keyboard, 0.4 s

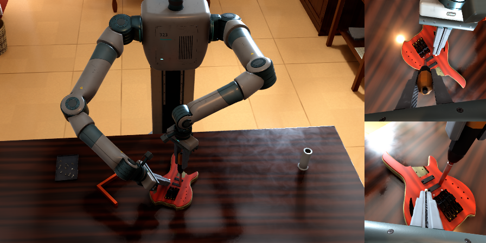R -31 1506 1202, 59 73 34, 50 0 -86, 2. L 30 1372 1196, -1 100 0, -71 -1 70, 28. Base. Camera 1547, 2 69 72, 100 -3 0

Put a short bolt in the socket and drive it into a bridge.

R> x2 L> d1 f1 x28
